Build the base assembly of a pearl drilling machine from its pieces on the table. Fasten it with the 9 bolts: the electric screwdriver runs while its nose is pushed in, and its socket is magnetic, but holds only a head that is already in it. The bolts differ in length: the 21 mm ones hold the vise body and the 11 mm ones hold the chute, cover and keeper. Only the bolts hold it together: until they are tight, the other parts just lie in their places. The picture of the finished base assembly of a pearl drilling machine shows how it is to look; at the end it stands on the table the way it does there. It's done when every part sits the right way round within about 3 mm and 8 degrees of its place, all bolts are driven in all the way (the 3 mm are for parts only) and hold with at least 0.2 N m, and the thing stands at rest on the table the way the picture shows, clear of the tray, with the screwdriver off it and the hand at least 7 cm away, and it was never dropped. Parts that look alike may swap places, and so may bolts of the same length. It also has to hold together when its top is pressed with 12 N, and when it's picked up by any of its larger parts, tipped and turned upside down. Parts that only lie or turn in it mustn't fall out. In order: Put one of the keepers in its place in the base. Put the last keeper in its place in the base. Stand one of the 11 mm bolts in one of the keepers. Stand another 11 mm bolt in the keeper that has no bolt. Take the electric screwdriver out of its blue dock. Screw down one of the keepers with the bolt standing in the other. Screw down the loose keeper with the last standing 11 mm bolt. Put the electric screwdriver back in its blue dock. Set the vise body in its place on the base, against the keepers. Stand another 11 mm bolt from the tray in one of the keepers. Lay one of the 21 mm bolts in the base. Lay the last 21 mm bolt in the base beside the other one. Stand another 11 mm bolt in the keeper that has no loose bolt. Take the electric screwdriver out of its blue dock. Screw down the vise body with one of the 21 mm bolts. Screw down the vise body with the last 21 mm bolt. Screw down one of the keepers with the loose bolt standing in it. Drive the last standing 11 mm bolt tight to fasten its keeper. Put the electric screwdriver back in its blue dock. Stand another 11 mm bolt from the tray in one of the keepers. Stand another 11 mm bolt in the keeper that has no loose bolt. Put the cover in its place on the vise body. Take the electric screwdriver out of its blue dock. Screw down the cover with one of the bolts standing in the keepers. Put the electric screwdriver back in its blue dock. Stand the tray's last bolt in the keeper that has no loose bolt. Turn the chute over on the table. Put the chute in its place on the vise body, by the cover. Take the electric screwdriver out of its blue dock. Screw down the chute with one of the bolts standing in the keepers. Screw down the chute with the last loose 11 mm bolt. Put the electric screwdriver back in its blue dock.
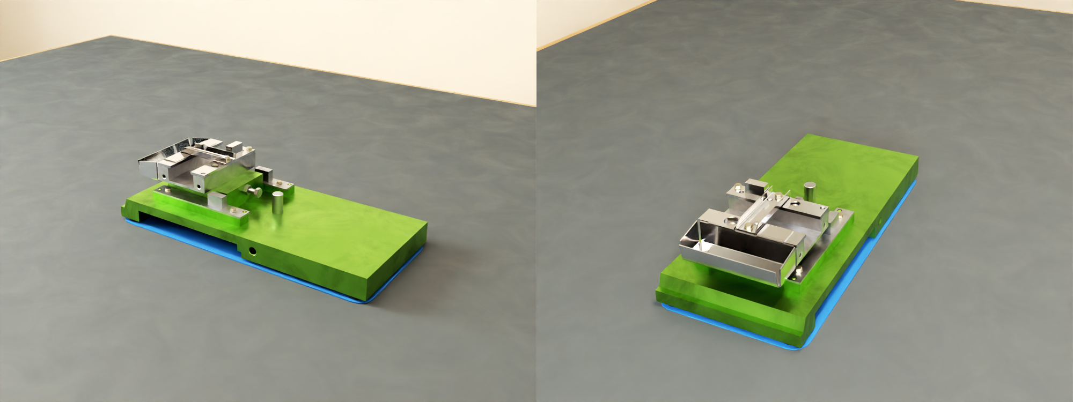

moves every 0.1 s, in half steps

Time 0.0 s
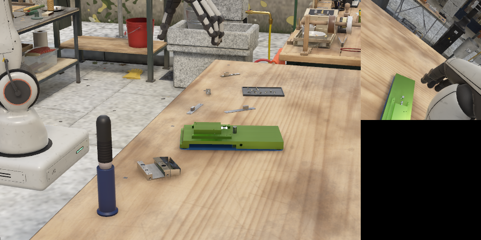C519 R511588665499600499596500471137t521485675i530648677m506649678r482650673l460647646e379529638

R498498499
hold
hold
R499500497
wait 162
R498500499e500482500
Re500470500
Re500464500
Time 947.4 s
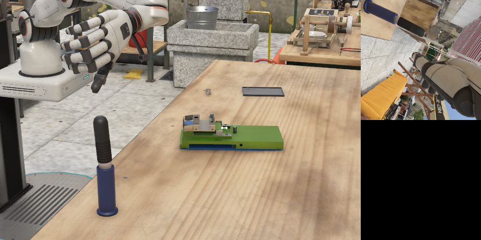C519 R433587595405524479522501402000t591635613i533614649m507620658r482611650l455597630e423564725

Rt516470520i498508516m500487495r500493498l500499499
Rt508426547i493520526m500462480r501474492l502488496
Rt468389558i491525521m501451463r503454471l507470484
Rt419383540i492518510m502462461r503458454l512463468
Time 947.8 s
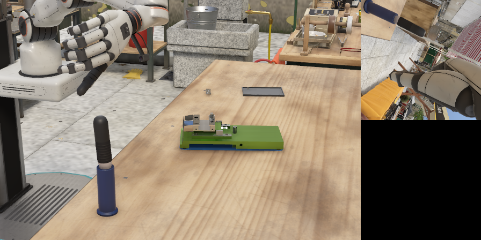C519 R433587595405524479522501402025t598563661i526637676m507581636r482582639l460582624e423564725

Rt432425515m502483475r503475460l508472464
Rt458464498i498505499m501496489l510489474
Rt485488497m501497492r501499491l505499492
Rt492495498r501499494l503500495
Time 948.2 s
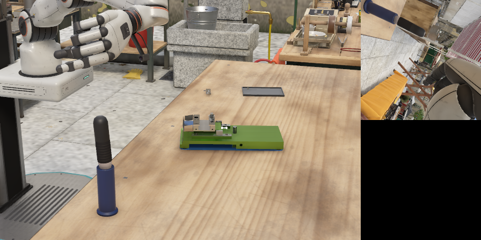C519 R433587595405524479522501403098t525486676i521647676m509564609r486558598l468555588e423564725

Rm500498496
Rr500499498l501500497
hold
hold
Rt500504502i500498501
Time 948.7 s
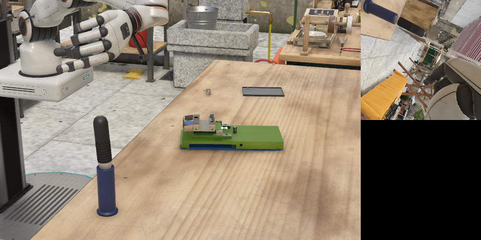C519 R433587595405524479522501402099t522485675i521648676m509562606r486557594l470555585e423564725

R512494512t500510502i500487502
R536488528501500498500t500514501i500482502
R559484546500498494500
R572484556502498490500i500490499
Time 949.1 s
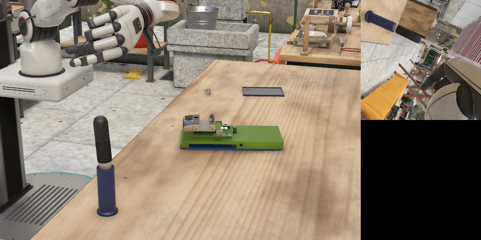C519 R442586602406527478523501403074t522501679i521630678m509562606r486557594l470555585e426564727

R577486565503498488500i500489500
R579490570504498486500t500502498i500488500
R576492573504498484500t500508500i500489500
R572494571505498483500t500513500i500495500
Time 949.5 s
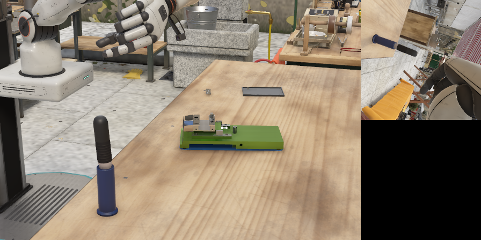C519 R460585616410537476526501403062t522506677i522615678m509562605r486557594l470555585e432562734

R571496573506498481500t500512500i500497500
R570498577506498481500t500511500
R566498580506498481500t500503500i500493500m500500499r500500499l500500499
R566496580506498481500t500515499i501481498m500500496r500501496l500501497
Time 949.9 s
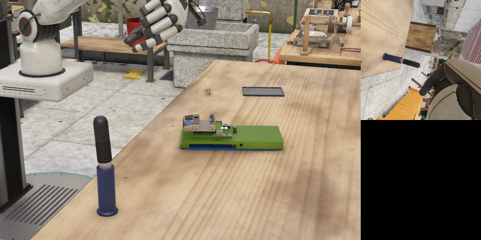C519 R476585632417550476528500404048t522517677i522610678m509562605r486557593l470555584e436558742

R564498581506498481500t501528496i503470494m500499495r500500496l501501496
R564502579506496481500t502528495i503475494m500500495r500500496l501501496
R562504580507496479500t499489501i498519502m500500503r500500503l500500502
R558506583509498480500i497528505m500500503r500500503l500500503
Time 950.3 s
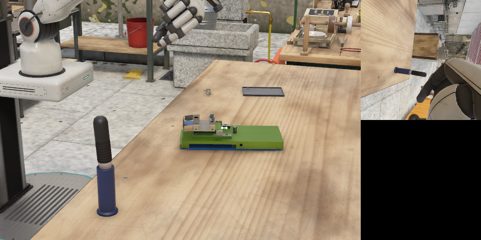C519 R492587650426563476531500405028t522532675i523600677m509561602r486557591l470556582e438553750

R555506582509498480500m500500503
R553508581509496480500m500501502r500500501l501499502
R554508583509496480500r500500501
R555508582509496480500m500500502
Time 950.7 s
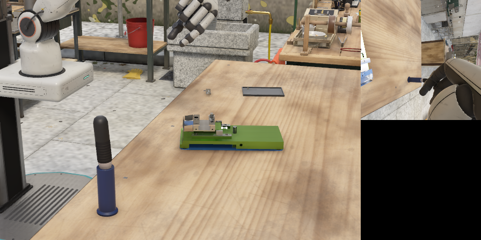C519 R505590668437574477534500406047t521519677i521613678m509562605r486557594l470555585e438548757

R552508578509496480500
R549510579509496478500
R548512577509498478500
R548510581509498478500
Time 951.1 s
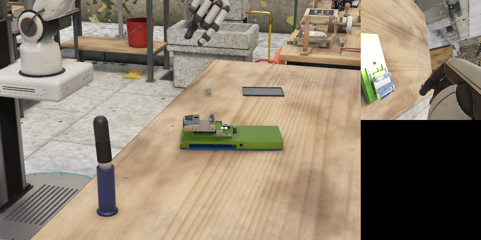C519 R518593685450584481537500407047t521519677i521613678m509562606r486557594l470555585e437544764

R550510582509496480500
R550510577509496480500
R549516579509496480500
R546520580509496480500
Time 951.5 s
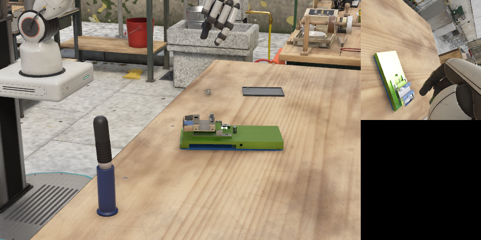C519 R530597703463591484540500408047t521519677i521613678m509562606r486557594l470555585e436541771

R543520583510496480500
R540520584510496480500
R539522582509496480500
R542526581508496482500
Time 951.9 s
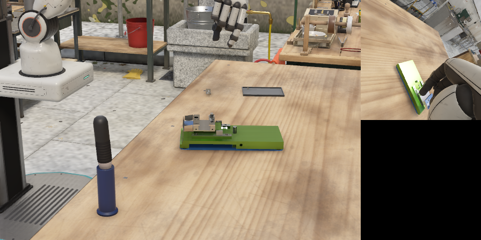C519 R540602721477597489542500409047t521519677i521613678m509562606r486557594l470555585e435538777

R543532579510496482500
R544536581510496482500
R539538582509496484500
R533540581508498486500
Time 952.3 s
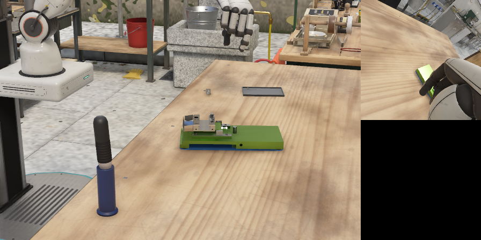C519 R551611740488599494545500411047t521519677i521613678m509562606r486557594l470555585e435538782

R529544580508498486500
R528548579506496485500
R528554579505498487500
R525560574506498492500
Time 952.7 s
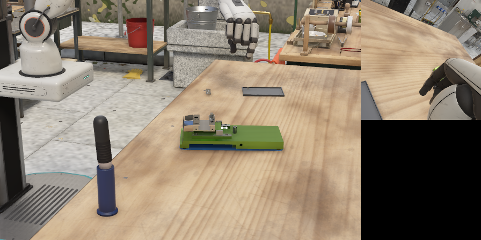C519 R558622758497600498546500411047t521519677i521613678m509562606r486557594l470555585e437538787

R522570566505498493500
R516576559
R510582548
R508584534
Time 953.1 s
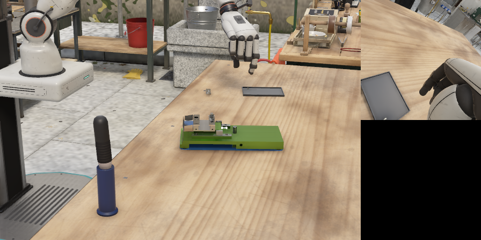C519 R562639770498600499547500412047t521519677i521613678m509562606r486557594l470555585e442544792

R502574520
R498560510
R497534501
R498512499
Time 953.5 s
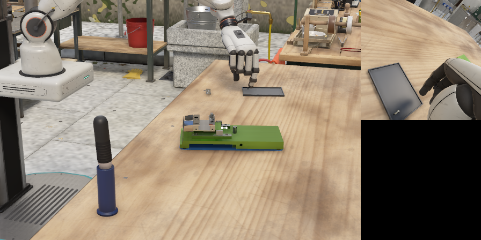C519 R563651772499600500547500412047t521519677i521613678m509562606r486557594l470555585e446548793

R496498498501500498500
hold
hold
hold
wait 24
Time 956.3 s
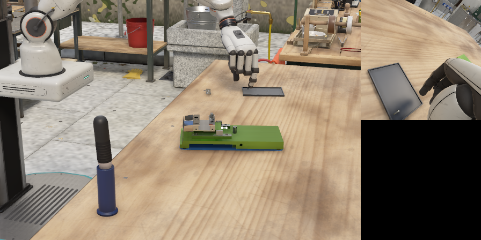C519 R562651772499600500547500412047t521519677i521613678m509562606r486557594l470555585e446548793

R505496498496500498500
R519492495490500494500
R531492493484500491500
R533496494482500490500
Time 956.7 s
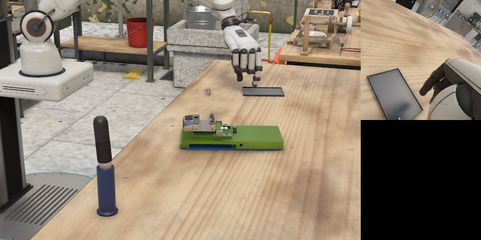C519 R566650771502600495547494412047t521519677i521613678m509562606r486557594l470555585e447551795

R530504495482500490500
R521512496490500494500
R510516496495500496500
R503506497
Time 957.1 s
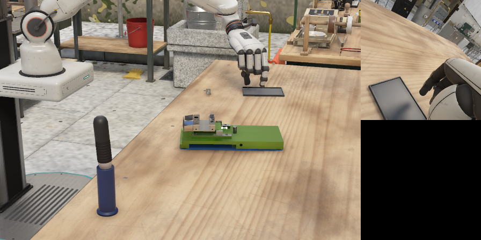C519 R572652769507599485546483413047t521519677i521613678m509562606r486557594l470555585e451556796

hold
hold
hold
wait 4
R497500497
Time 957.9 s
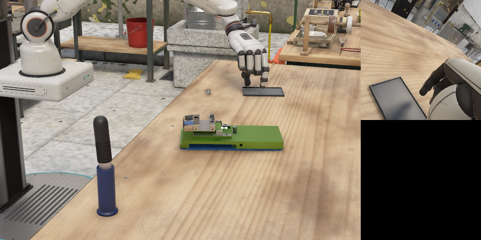C519 R572652769508598484546483413047t521519677i521613678m509562606r486557594l470555585e451556797

R495502496
R495502496
R495502496
R497502497
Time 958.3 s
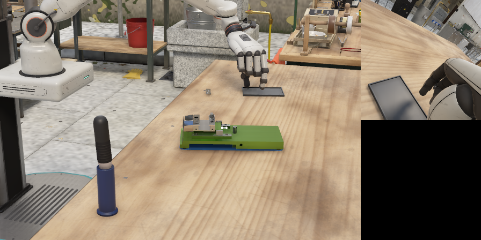C519 R572653769508598484546483413047t521519677i521613678m509562606r486557594l470555585e451556796

R498502499
R498502499
R498502499
R498504499
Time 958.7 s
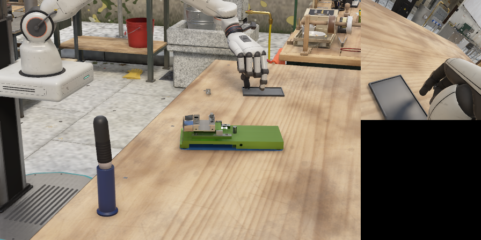C519 R572654769508599485546483413047t521519677i521613678m509562606r486557594l470555585e451556796

R498506499
hold
R498498499
hold
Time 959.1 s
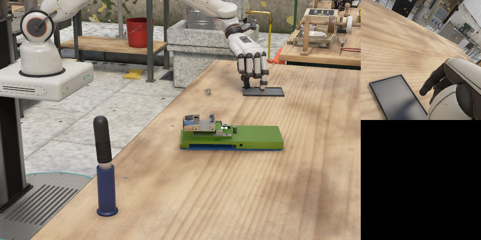C519 R572655769507599485546483413047t521520676i521613678m509562606r486557594l470555585e451557796

Rt501500500
hold
Rt501501500
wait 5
R499500497
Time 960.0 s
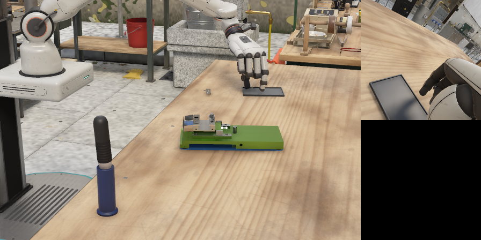C519 R572655769508599485546483413046t521520676i521613678m509562606r486557594l470555585e451557796

R500500494
R502500490
R502500490t501500501
R502498490
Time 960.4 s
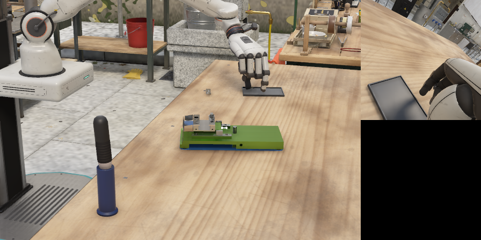C519 R573655767507599485546483413047t521519677i521613678m509562606r486557594l470555585e452557796

R502500490
R502500490
R501500492
R501500492t500501499
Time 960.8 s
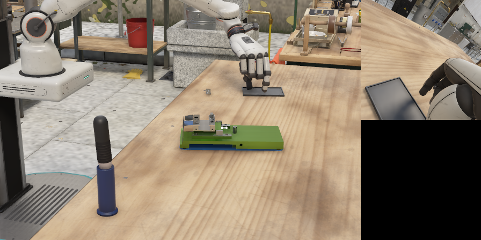C519 R574655766507599485546483413047t522519677i521613678m509562606r486557594l470555585e452558795

R502500490
R501498492
R500498496t499501500
hold
Rt499500500
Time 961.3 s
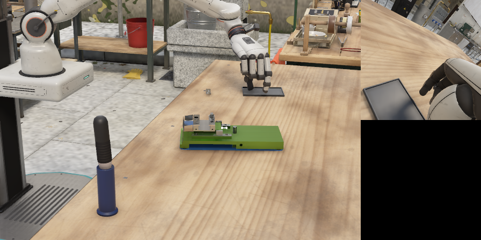C519 R574655764508599485546483413046t521520677i521613678m509562606r486557594l470555585e453559794

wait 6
Rt500499500
hold
hold
hold
hold
Rt499499500
hold
hold
hold
Rt500499500
hold
hold
hold
R497494501498496499500t501501498i500496492
R497486503494484498500t501507490i501490482
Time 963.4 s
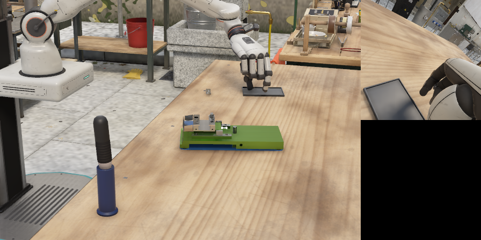C519 R574654765508598484548482414043t522521675i521609673m509562606r486557594l470555585e452558794

R498480506492470494500t502512480i502489480
R498482506492460494500t500507485i502490488
R498488506492452494500t500502492i502490496
R496492505496446494500t501505495i501490499
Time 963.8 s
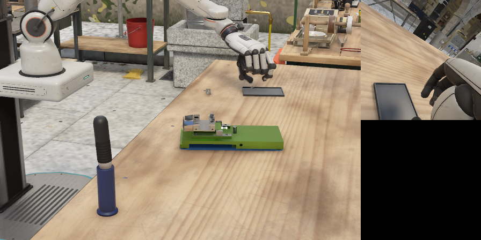C519 R575651766518597481572474436026t523531658i524594657m509562606r486557594l470555585e446548793

R495494502500442494500t502511497i502488500
R496494500504440495500i501495500
R495496502510440498500t501507499i501495500
R497494503511438500500t500507500i500496500
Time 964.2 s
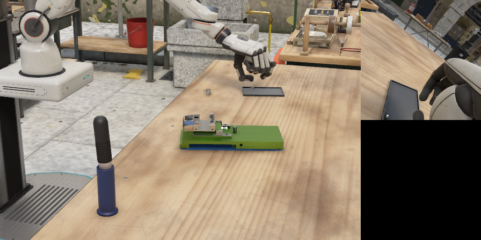C519 R575651768525597493593474473010t525542655i526586657m509562606r486557594l470555585e440541785

R497494501511438505500t500508500
R502494501510440508500t500501499i500496498m500500499l500500499
R502496501506440511500t501508495i502489494m500500496r500501497l500501497
R504496502503442514500t502515491i503482490m500499495r500500496l501500496
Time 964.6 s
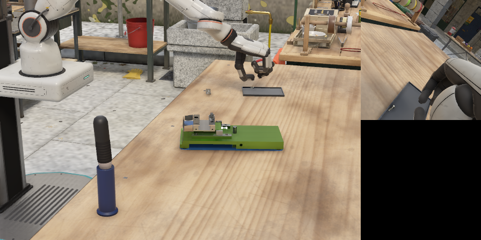C519 R575651770518598507597481516000t525551652i527576653m509561603r486557592l470556583e441544775

R504496502497446516500t502516493i503485492m500500495r500500496l501501496
R501500503490448518500t499496504i498510506m500501503r500500503l500500502
R501502503487456514500i498511506m500500503r500500503l500500503
R501506503488468512500m500500503
